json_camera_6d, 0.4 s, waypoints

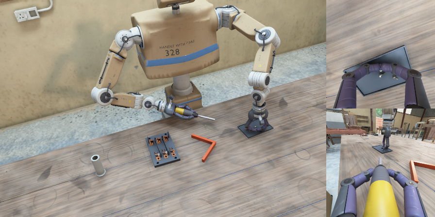R 152 31 1517, 96 25 -10, -23 61 -76, 26, tips 0 -22 146, 0 21 146. L 469 116 1444, 12 79 61, -99 9 7, 0, tips 0 8 129, 0 -7 129. Base. Camera 1025, -12 -78 -61
{"right": {"position": [0.152, 0.031, 1.517], "rotation": [0.129, -0.753, -0.645, -0.235, 0.609, -0.758], "gripper": 0.026, "thumb": [0.000, -0.022, 0.146], "index": [0.000, 0.021, 0.146]}, "left": {"position": [0.469, 0.116, 1.444], "rotation": [0.000, 0.612, -0.791, -0.993, 0.093, 0.072], "gripper": 0.000, "thumb": [0.000, 0.008, 0.129], "index": [0.000, -0.007, 0.129]}, "base": [0.000, 0.000, 0.000]}

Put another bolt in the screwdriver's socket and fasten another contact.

{"right": {"position": [0.152, 0.030, 1.517], "rotation": [0.131, -0.753, -0.645, -0.235, 0.609, -0.758], "gripper": 0.011, "thumb": [0.000, 0.000, 0.137], "index": [0.000, -0.011, 0.130]}, "left": {"position": [0.468, 0.114, 1.442], "rotation": [0.000, 0.613, -0.790, -0.993, 0.093, 0.072], "gripper": 0.000, "thumb": [0.000, 0.006, 0.128], "index": [0.000, -0.003, 0.127]}, "base": [0.000, 0.000, 0.000]}
